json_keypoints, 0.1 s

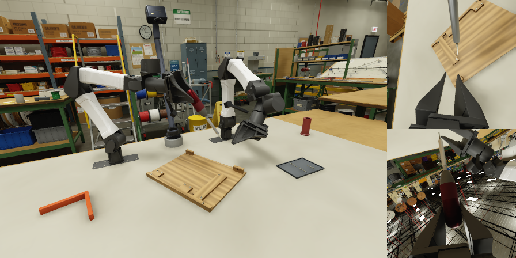R 293 15 1053, 76 64 -5, -62 76 21, 35. L 368 146 889, 27 -64 -72, -81 24 -53, 24. Camera 891 -222 1161, -88 34 -33, 38 93 -5
{"right": {"points": [201.4, -62.4, 1059.3, 310.2, -6.0, 1047.0, 276.1, 35.5, 1058.6]}, "left": {"points": [334.9, 222.7, 974.5, 349.7, 151.1, 876.8, 385.9, 140.4, 900.3]}}

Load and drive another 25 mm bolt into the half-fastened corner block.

{"right": {"points": [222.0, -25.5, 1079.0, 327.5, 31.0, 1055.0, 300.9, 66.3, 1063.3]}, "left": {"points": [357.2, 236.4, 967.0, 373.5, 180.3, 859.8, 406.3, 162.1, 883.5]}}
